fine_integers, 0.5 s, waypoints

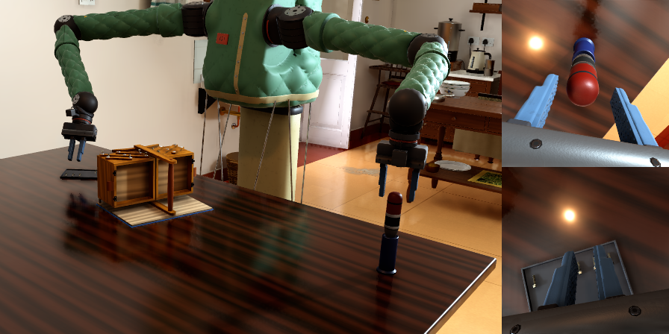R 706 -233 71, 49 32 -81, 59 -81 4, 20. L 650 924 203, 0 0 -100, -26 97 0, 59. Camera 1955 1448 631, -78 -57 -27, -60 80 5
70564,-23265,7077,-27004,-8935,-8957,1963,65020,92424,20273,-4089,31121,30,5922

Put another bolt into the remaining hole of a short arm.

70579,-24429,4042,-26866,-8454,-8901,1963,65173,92452,20192,-4097,31118,27,5922
